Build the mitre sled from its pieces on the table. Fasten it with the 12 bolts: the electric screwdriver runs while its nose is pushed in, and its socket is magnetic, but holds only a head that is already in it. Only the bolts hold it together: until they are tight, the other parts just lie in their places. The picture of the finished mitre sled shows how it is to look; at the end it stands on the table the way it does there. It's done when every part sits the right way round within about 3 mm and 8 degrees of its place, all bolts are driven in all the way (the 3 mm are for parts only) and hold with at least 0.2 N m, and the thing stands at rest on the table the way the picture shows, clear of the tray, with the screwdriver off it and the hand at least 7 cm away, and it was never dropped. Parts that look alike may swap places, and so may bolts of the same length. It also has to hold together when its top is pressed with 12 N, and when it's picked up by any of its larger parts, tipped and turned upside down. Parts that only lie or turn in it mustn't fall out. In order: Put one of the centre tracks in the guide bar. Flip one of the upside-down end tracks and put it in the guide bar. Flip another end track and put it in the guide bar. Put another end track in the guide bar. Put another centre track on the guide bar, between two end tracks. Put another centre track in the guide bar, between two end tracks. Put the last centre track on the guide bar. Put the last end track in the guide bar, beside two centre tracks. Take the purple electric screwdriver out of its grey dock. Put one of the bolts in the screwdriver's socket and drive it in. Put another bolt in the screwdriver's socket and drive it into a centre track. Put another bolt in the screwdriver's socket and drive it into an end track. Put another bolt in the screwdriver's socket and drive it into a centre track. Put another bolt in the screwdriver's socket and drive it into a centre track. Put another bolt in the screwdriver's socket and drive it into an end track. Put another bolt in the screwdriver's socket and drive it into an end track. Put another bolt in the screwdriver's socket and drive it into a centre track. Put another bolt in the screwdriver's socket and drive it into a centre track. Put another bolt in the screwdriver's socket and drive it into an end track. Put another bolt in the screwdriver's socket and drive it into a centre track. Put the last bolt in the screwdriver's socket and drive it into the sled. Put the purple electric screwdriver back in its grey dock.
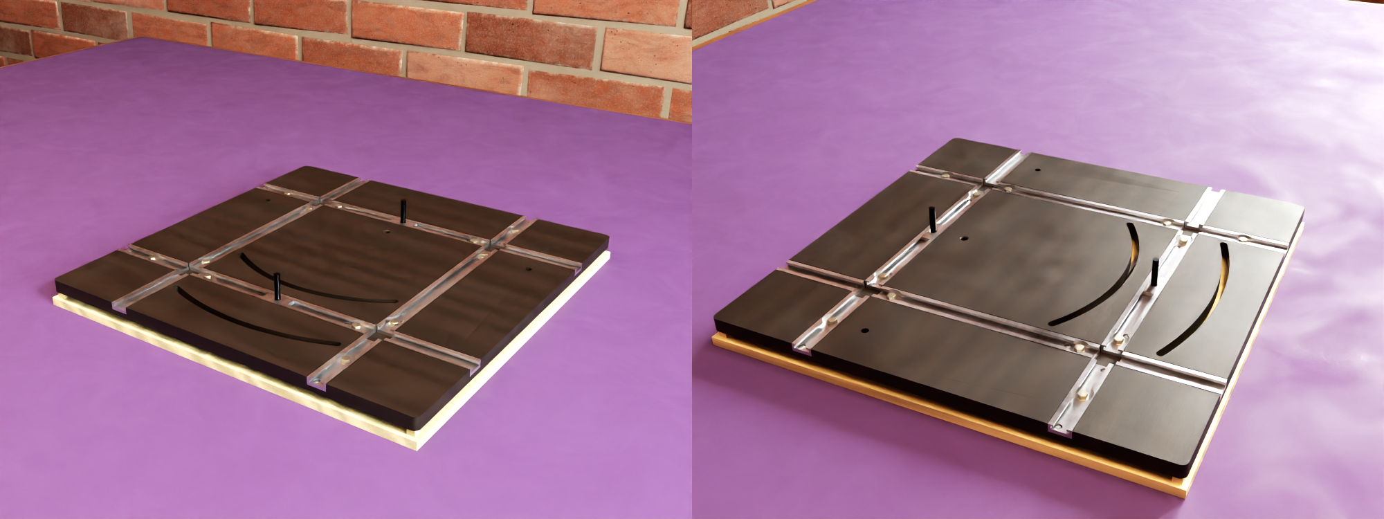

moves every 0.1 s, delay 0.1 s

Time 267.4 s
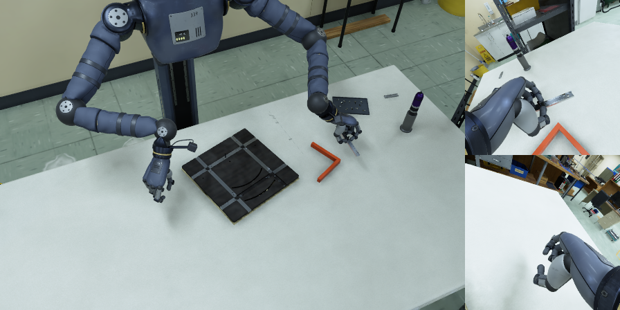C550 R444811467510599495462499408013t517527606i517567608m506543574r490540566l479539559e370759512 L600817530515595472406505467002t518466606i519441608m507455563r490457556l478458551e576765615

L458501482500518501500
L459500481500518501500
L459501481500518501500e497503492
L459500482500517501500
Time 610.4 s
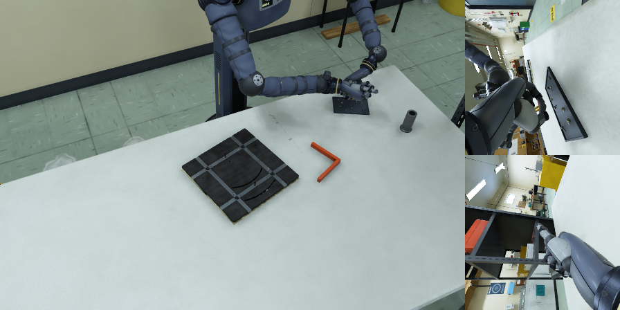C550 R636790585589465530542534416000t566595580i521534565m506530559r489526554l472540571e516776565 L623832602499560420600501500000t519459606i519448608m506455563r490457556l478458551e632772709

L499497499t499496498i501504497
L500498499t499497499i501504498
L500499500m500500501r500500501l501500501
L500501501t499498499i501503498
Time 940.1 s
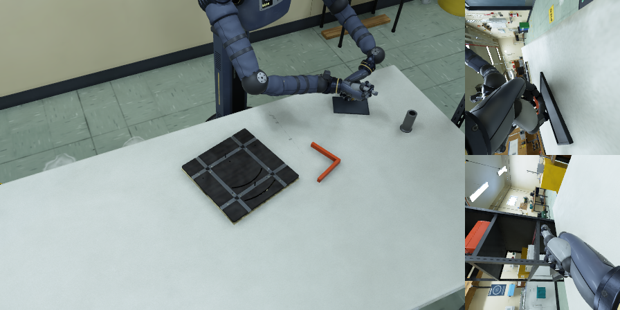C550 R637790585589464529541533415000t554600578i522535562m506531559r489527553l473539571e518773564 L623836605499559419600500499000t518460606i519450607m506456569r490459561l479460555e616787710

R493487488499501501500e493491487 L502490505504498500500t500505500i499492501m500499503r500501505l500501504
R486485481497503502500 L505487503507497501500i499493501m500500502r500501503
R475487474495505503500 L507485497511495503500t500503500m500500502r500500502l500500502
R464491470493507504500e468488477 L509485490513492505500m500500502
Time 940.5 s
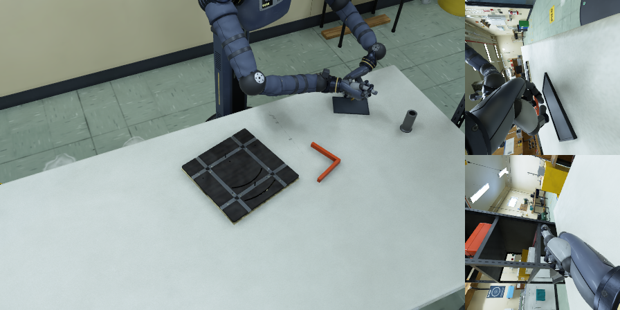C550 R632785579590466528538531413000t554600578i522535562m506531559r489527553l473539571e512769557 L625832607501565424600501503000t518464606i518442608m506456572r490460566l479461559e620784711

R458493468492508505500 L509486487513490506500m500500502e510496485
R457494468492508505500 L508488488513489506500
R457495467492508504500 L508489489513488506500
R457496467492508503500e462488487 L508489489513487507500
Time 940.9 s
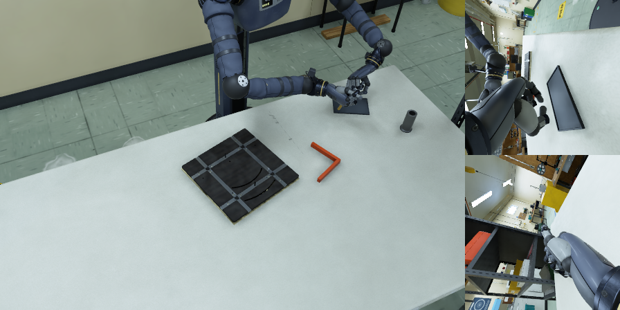C550 R615783564595476520525522406000t554600578i522535562m506531559r489527553l473539571e495764548 L629827603505579439598508519001t518465606i518441608m506456574r490460566l479461559e624782705

R457495467492509503500 L508491489513487507500
R457494467492509503500e463485491 L508492489513488506500
R458494467492509503500 L507492490512488506500
R459494467492509503500 L507492490512487505500
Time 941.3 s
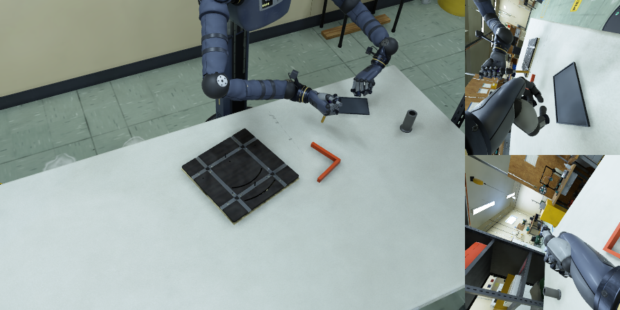C550 R596781549598482510512511401000t554600578i522535562m506531559r489527553l473539571e478758544 L633823598506590457591512539001t518465606i518441608m506456574r490460566l479461559e628780698

R459495468492509503500e466486498 L508494490512486505500
R459497470492509502500 L508495490512486506500
R459498469492509502500 L507496490511487506500
R457497468492509502500e470486503 L507496491511487505500
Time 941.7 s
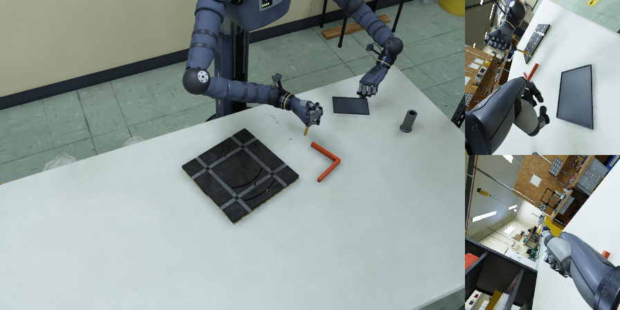C550 R578780535599486498498500400000t554600578i522535562m506531559r489527553l473539571e463752544 L636821595505597475580511559001t518465606i518441608m506456574r490460566l479461559e630778691

R456497468492509501500 L507496492512486504500
R457497469492509501500 L506497492512486504500
R459498469492509501500 L506500492510488503500
R462498471493508501500e481490504 L506503494508491502500
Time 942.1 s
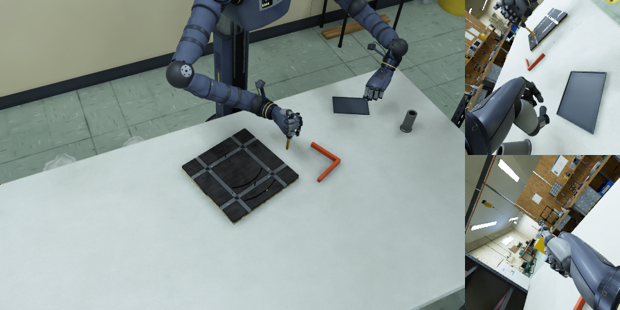C550 R559779520598487486485487402000t554600578i522535562m506531559r489527553l473539571e451747546 L639820592501600493566504575001t518465606i518441608m506456574r490460566l479461559e632776684

R470503477494507501500 L503505497505495501500
R480510484496505500500 L501505499502498501500
R490516492498503500500 L501503500501499500500
R497519497
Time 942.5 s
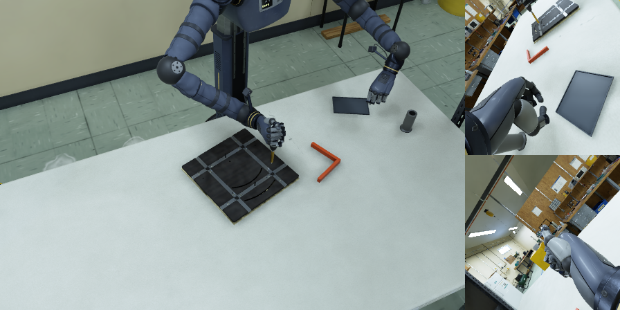C550 R548781511597486479476480405000t554600578i522535562m506531559r489527553l473539571e449747547 L640822591499600500561500580001t518465606i518441608m506456574r490460566l479461559e632776682

R499516500
R500510501
R500504501
hold
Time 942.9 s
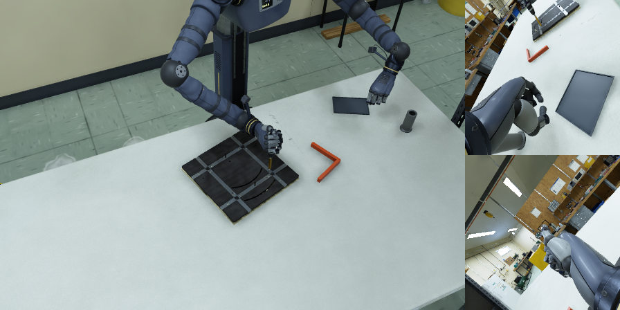C550 R547788510597486478476479405000t554600578i522535562m506531559r489527553l473539571e451750548 L640823590500600500560500580001t518465606i518441608m506456574r490460566l479461559e632776682

hold
hold
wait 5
R500500500
hold
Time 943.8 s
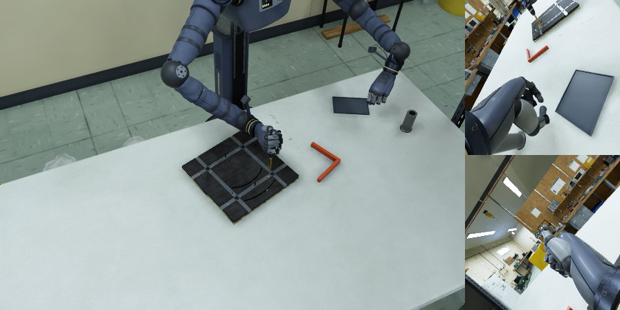C550 R547788510597486478476479405000t554600578i522535562m506531559r489527553l473539571e451750547 L640823591500600500560500580001t518465606i518441608m506456574r490460566l479461559e632776682

hold
hold
hold
hold
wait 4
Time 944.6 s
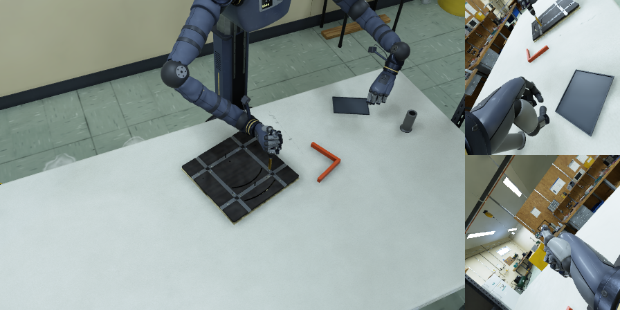C550 R547788510597486478476479405000t554600578i522535562m506531559r489527553l473539571e451750547 L640823591500600500560500580001t518465606i518441608m506456574r490460566l479461559e632776682

hold
R500500501
R500501501
R500502500
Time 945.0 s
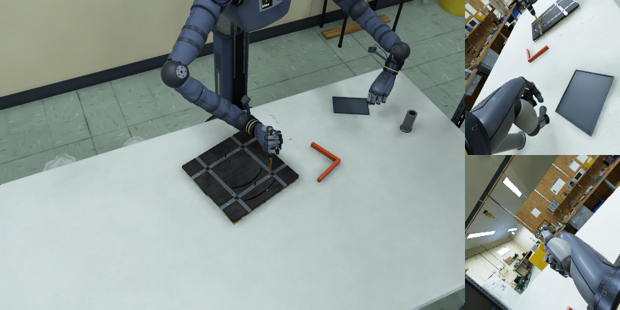C550 R547788511597486478476479405000t554600578i522535562m506531559r489527553l473539571e451750548 L640823591500600500560500580001t518465606i518441608m506456574r490460566l479461559e632776682

R500502500
R500502500
R500502501
R500502501
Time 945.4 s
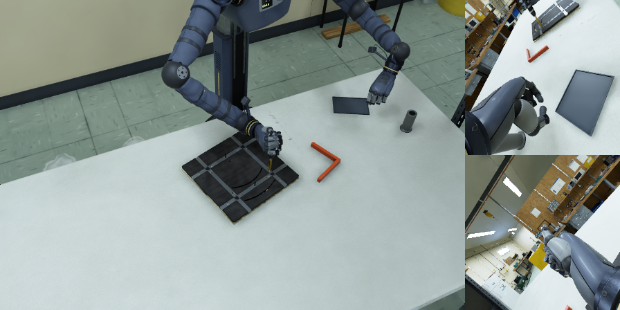C550 R548789511597486478476479405000t554600578i522535562m506531559r489527553l473539571e451751548 L640822591500600500560500580001t518465606i518441608m506456574r490460566l479461559e632776682

R499503501
hold
hold
hold
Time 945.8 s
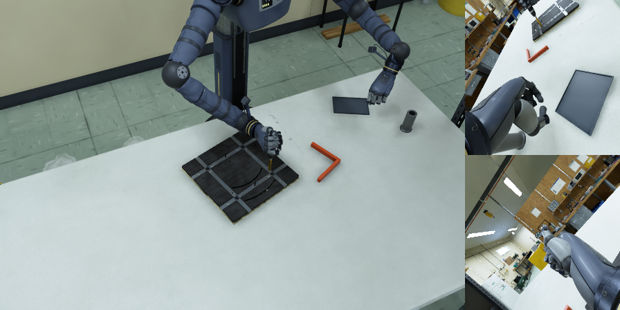C550 R548789511597486478476479405000t554600578i522535562m506531559r489527554l473539571e451751548 L640822591500600500560500580001t518465606i518441608m506456574r490460566l479461559e632776682

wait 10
R499501500
R499500500
R499499500
R499497500
hold
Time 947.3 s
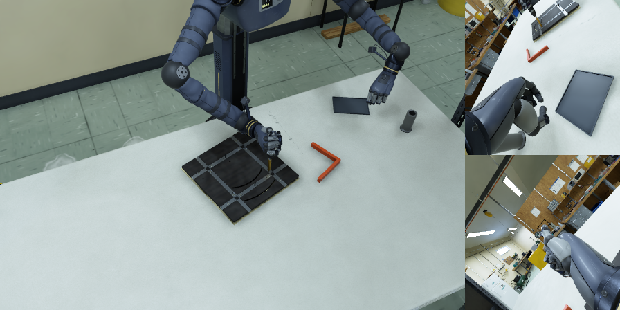C550 R547789511597486478476479405000t554600578i522535562m506531559r489527553l473539571e451751548 L640823590500600500560500580001t518465606i518441608m506456574r490460566l479461559e632776682

R500497501
R500499501
R500501501
R500502501
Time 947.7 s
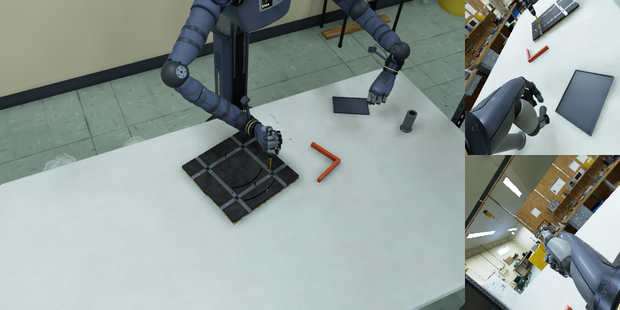C550 R547789511597486478476479405000t554600578i522535562m506531559r489527553l473539571e451751548 L640822591500600500560500580001t518465606i518441608m506456574r490460566l479461559e632776682

R500502500
R499502500e503498499
R499503500
hold
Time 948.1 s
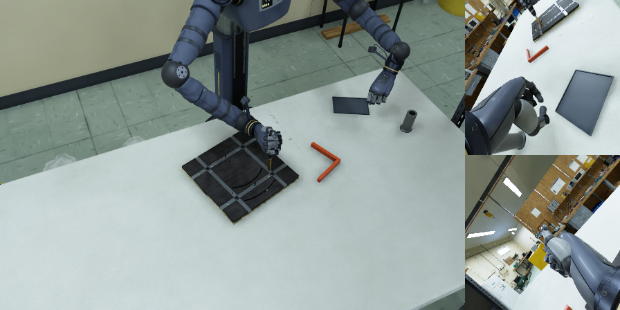C550 R547789511597486478476479405000t554600578i522535562m506531559r489527553l473539571e452750547 L640822591500600500560500580001t518465606i518441608m506456574r490460566l479461559e632775682

hold
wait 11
R499501500
hold
R499499500
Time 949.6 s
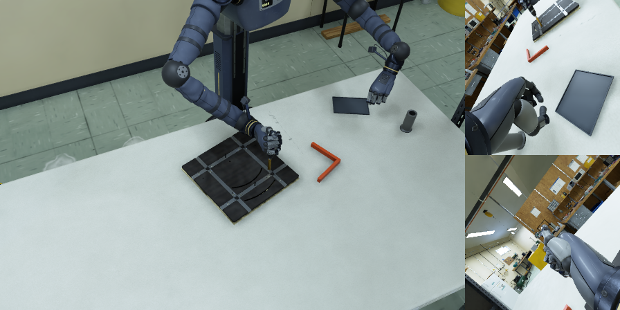C550 R547789511597486478476479405000t554600578i522535562m506531559r489527553l473539571e452750547 L640822591500600500560500580001t518465606i518441608m506456574r490460566l479461559e632776682

R499498501
R499497500
R500497500
R501499500
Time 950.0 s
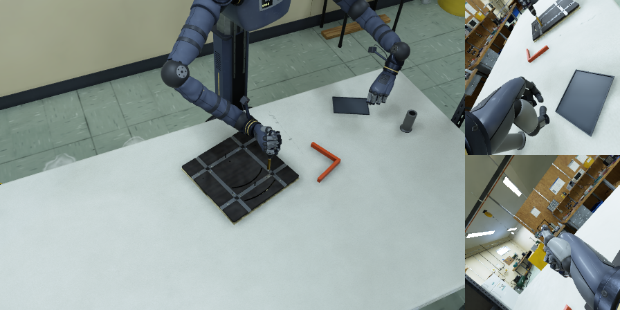C550 R547789511597486478476480405000t554600578i522535562m506531559r489527553l473539571e451750548 L640823590500600500560500580001t518465606i518441608m506456574r490460566l479461559e632776682

hold
R500502500
R500502500
R500502500
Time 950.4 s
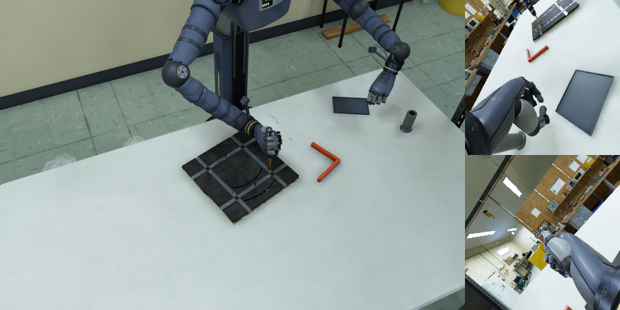C550 R547789511597486478476479405000t554600578i522535562m506531559r489527553l473539571e452750548 L640823590500600500560500580001t518465606i518441608m506456574r490460566l479461559e632776682

hold
hold
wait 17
R499500500
R500502500
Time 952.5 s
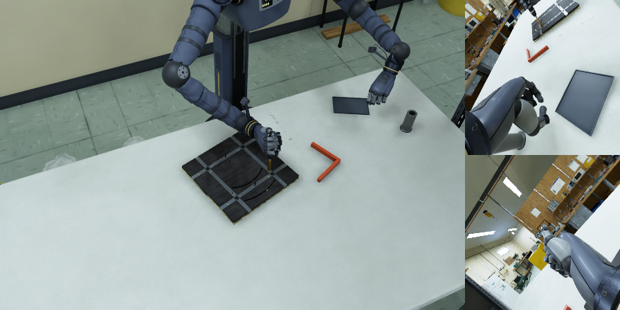C550 R547790511597486478476479405000t554600578i522535562m506531559r489527553l473539571e452751548 L640823591500600500560500580001t518465606i518441608m506456574r490460566l479461559e632776682

R500503500
R501503501
R501504501
R501505500
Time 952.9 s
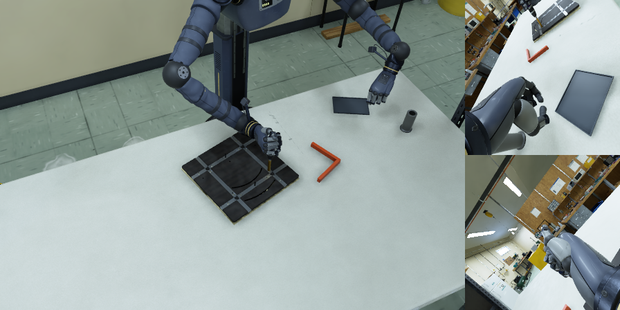C550 R547790511597486478476479405000t554600578i522535562m506531559r489527553l473539571e452751548 L640822591500600500560500580001t518465606i518441608m506456574r490460566l479461559e632776682

hold
R500504500
R500504501
R500504501
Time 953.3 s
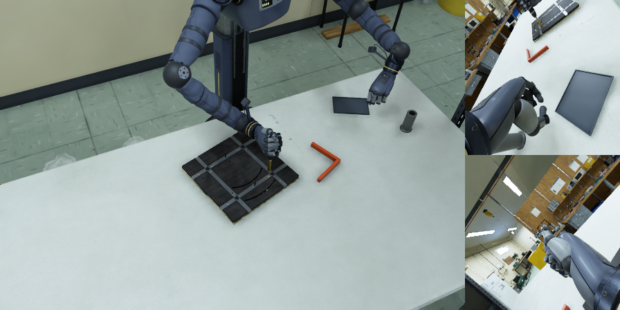C550 R547791511597487478476479405000t554600578i522535562m506531559r489527554l473539571e453751548 L640822591500600500560500580001t518465606i518441608m506456574r490460566l479461559e632776682

R500504500
R500504500
hold
R500504501
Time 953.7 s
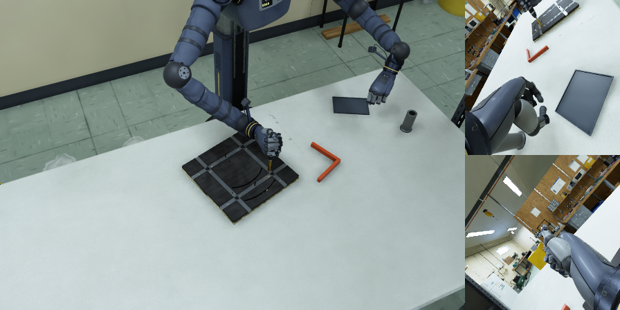C550 R548791511597487478476479405000t554600578i522535562m506531559r489527553l473539571e453751548 L640822591500600500560500580001t518465606i518441608m506456574r490460566l479461559e632776682

hold
hold
R500504501
hold
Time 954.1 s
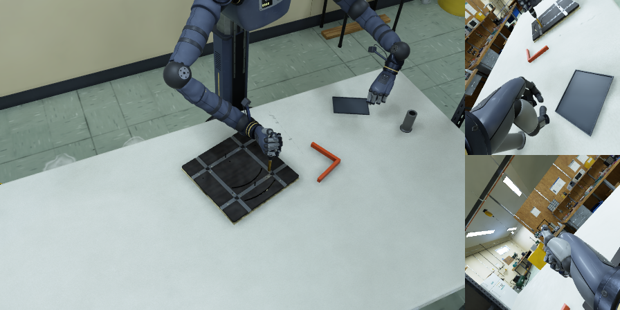C550 R548791511597487478476479405000t554600578i522535562m506531559r489527553l473539571e453752548 L640822591500600500560500580001t518465606i518441608m506456574r490460566l479461559e632776682

hold
R499504500
hold
R500504501
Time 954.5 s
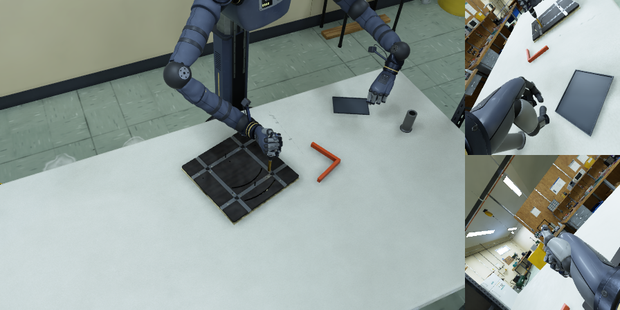C550 R548791511597487478476479405000t554600578i522535562m506531559r489527553l473539571e453752548 L640822591500600500560500580001t518465606i518441608m506456574r490460566l479461559e632776682

R500504501
hold
hold
hold
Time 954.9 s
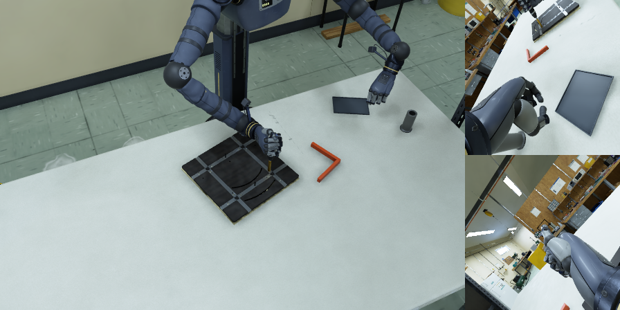C550 R548791511597487478476479405000t554600578i522535562m506531559r489527553l473539571e453752548 L640822591500600500560500580001t518465606i518441608m506456574r490460566l479461559e632776682

hold
hold
hold
hold
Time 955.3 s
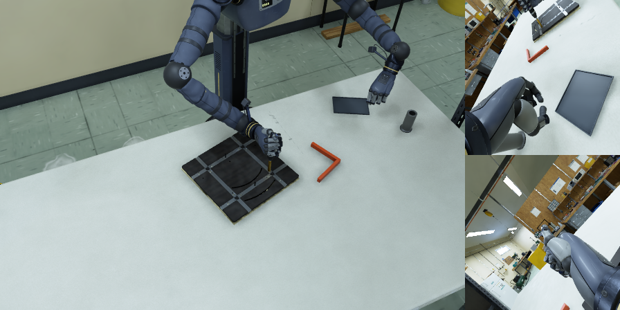C550 R548791511597487478476479405000t554600578i522535562m506531559r489527553l473539571e453752548 L640822591500600500560500580001t518465606i518441608m506456574r490460566l479461559e632776682

hold
hold
hold
hold
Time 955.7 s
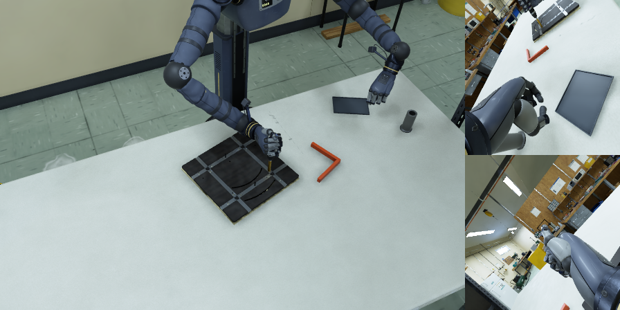C550 R548792511597487478476479405000t554600578i522535562m506531559r489527553l473539571e453752548 L640822591500600500560500580001t518465606i518441608m506456574r490460566l479461559e632776682

R499504501
hold
R500504500
hold
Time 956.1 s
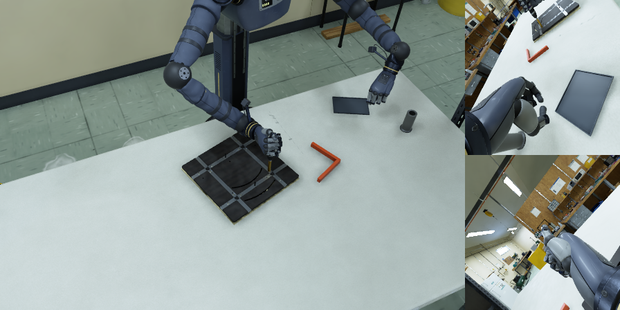C550 R548792511597487478476479405000t554600578i522535562m506531559r489527553l473539571e453752548 L640822591500600500560500580001t518465606i518441608m506456574r490460566l479461559e632776682

R500505500
hold
hold
R500504500
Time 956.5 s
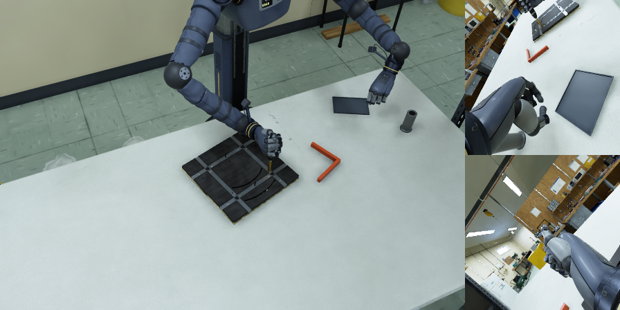C550 R548792511597487478476479405000t554600578i522535562m506531559r489527553l473539571e453752548 L640822591500600500560500580001t518465606i518441608m506456574r490460566l479461559e632776682

R500505500
hold
hold
hold
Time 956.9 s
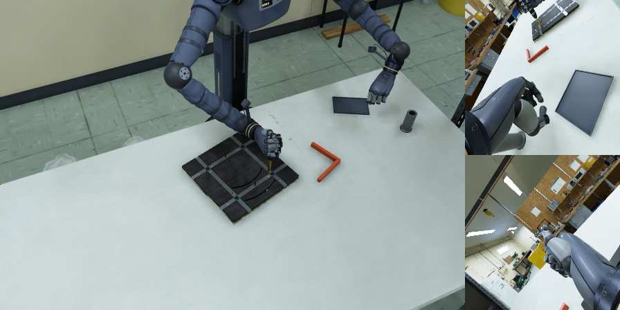C550 R548792511597487478476479405000t554600578i522535562m506531559r489527554l473539571e453752548 L640822591500600500560500580001t518465606i518441608m506456574r490460566l479461559e632776682

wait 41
L500499499
R500502500 L500491499
R500500501 L500481499
R500496500 L500466500
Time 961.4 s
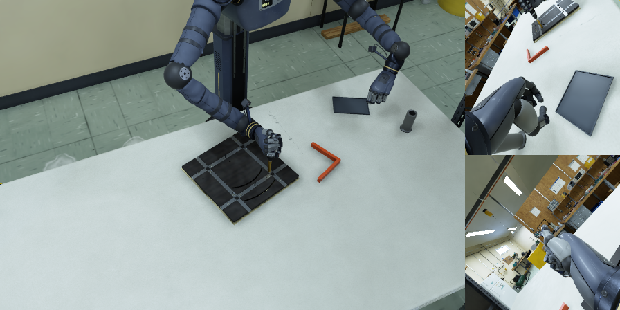C550 R548792511597487478476479405000t554600578i522535562m506531559r489527554l473539571e453752548 L640820591500600500561500580001t518465606i518441608m506456574r490460566l479461559e633774682

R500491500 L500455500
R501482501l500500497 L500460500
R501473501 L500473501
R500467501e488481499 L500486501
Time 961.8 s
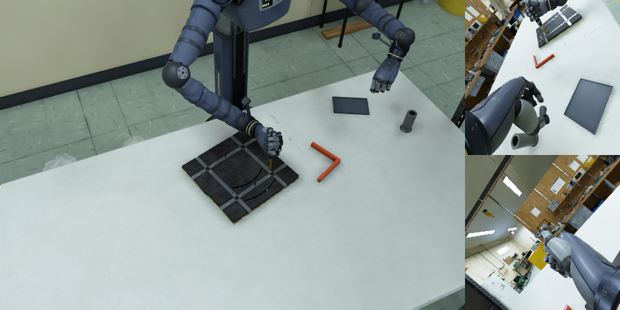C550 R548787510597486478476479405000t554600578i522535562m506531559r489527554l473539571e450749548 L640804590500600500560500580001t518465606i518441608m506456574r490460566l479461559e637769682

R500460501 Le499502498
R500456501
R500456501
R500465501
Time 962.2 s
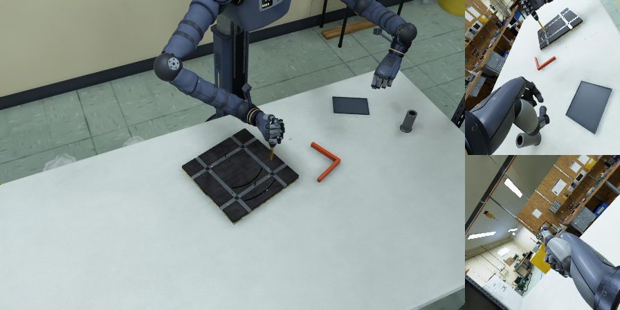C550 R548770511597486478475480405000t554600578i522535562m506531559r489527554l473539571e443740548 L640801590500600500560500580001t518465606i518441608m506456574r490460566l479461559e636770681

R500478501
R500489501
R500497500
hold
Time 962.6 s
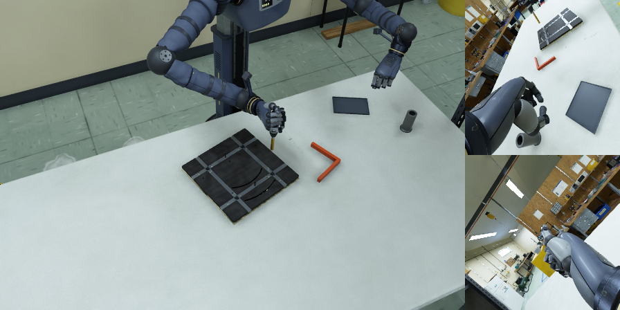C550 R548761511597486478476480405000t554600578i522535562m506531559r489527554l473539571e441738549 L640801590500600500560500580001t518465606i518441608m506456574r490460566l479461559e636770681

hold
hold
R502499501 L501500502 B500500505
R508499502500498501500 L504500507500499500500 B500500516
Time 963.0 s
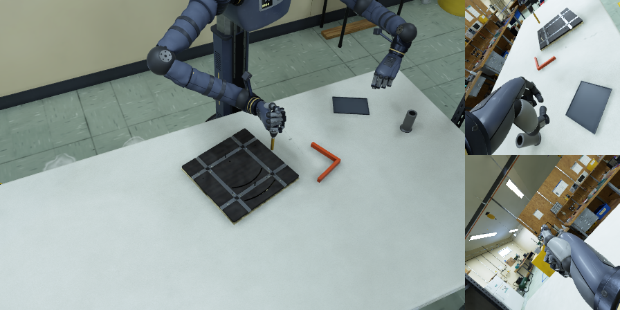C550 R549761511597486479476480405000t554600578i522535562m506531559r489527554l473539571e441738549 L640801591500600500560500580001t518465606i518441608m506456574r490460566l479461559e636770682

R519499504500496501500e513502493 L509500515500496500500 B500500532
R529499507500495500500 L514500524500494500500 B500500546
R534498510500494500500 L516500529499494501500 B500500557
R530499512500495501500 L512501527499495501500 B500500565
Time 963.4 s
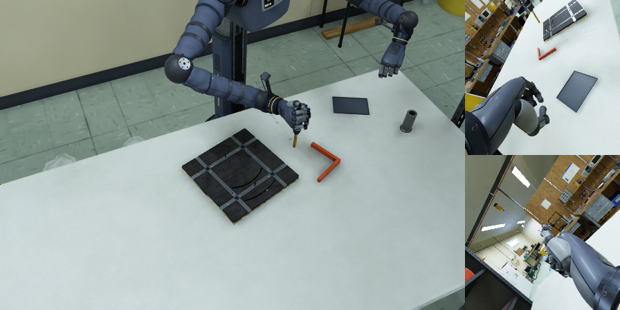C550 R579761520599486498496480402000t554600578i522535562m506531559r489527554l473539571e464740538 L653801617500600500543500590001t518465606i518441608m506456574r490460566l479461559e633770707

R522499511500496501500 L507500522500496500500 B500500571
R515499509500497501500 L503499517500497500500 B500500572
R508499505500498500500 L501499510500498500500 B500500571
R501500501 L500500502 B500500566
